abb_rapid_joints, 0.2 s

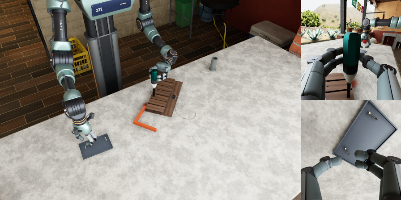R joints 25 19 64 16 -88 -39, 546 -400 44, 3 -2 -100, 86 52 2, 24, tips 0 -26 129, 12 15 131, -12 15 131. L joints -14 5 91 106 -62 -17, 438 65 164, 50 -87 6, -87 -50 1, 27, tips 0 23 145, 12 -21 147, -12 -21 146. Torso joints 781. Base. Camera 1252 -496 964, -59 39 -70, 55 84 0
T_ROB_R: MoveAbsJ [25.1,18.8,63.6,16.3,-87.8,-39.4], vmax, fine, tool0;
T_ROB_R: g_MoveTo 24.0;
T_ROB_R: Set_thumb [0.0,-25.9,129.3];
T_ROB_R: Set_index [11.5,15.2,130.7];
T_ROB_R: Set_middle [-11.5,15.2,131.0];
T_ROB_L: MoveAbsJ [-14.2,5.2,90.9,106.2,-61.8,-16.6], vmax, fine, tool0;
T_ROB_L: g_MoveTo 27.1;
T_ROB_L: Set_thumb [0.0,22.9,144.9];
T_ROB_L: Set_index [11.5,-21.2,146.6];
T_ROB_L: Set_middle [-11.5,-21.5,146.0];
Set_torso [780.8];
Set_base [0.0,0.0,0.0];

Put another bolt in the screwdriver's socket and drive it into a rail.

T_ROB_R: MoveAbsJ [24.7,19.8,63.9,16.2,-87.3,-23.7], vmax, fine, tool0;
T_ROB_R: g_MoveTo 10.4;
T_ROB_R: Set_thumb [0.0,-13.9,129.3];
T_ROB_R: Set_index [11.5,11.1,130.7];
T_ROB_R: Set_middle [-11.5,11.2,131.0];
T_ROB_L: MoveAbsJ [-14.2,5.2,90.3,105.9,-61.8,-16.8], vmax, fine, tool0;
T_ROB_L: g_MoveTo 12.0;
T_ROB_L: Set_thumb [0.0,-4.6,132.7];
T_ROB_L: Set_index [11.5,1.0,138.3];
T_ROB_L: Set_middle [-11.5,-0.5,138.1];
